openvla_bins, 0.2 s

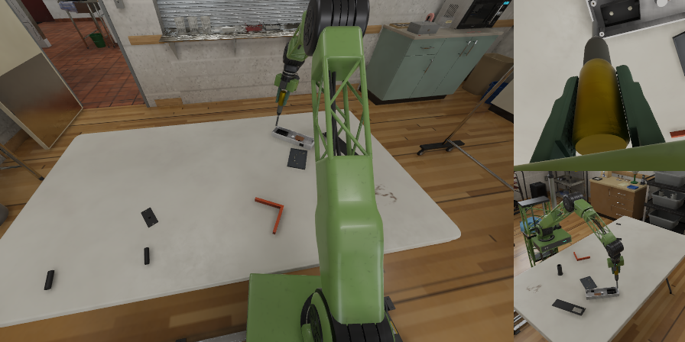R 130 -368 1059, -17 71 69, 84 47 -28, 34. Base. Head 2 48. Camera 747, 0 -67 -74

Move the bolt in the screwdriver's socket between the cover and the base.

128 128 128 128 128 128 0 128 128 128 128 128
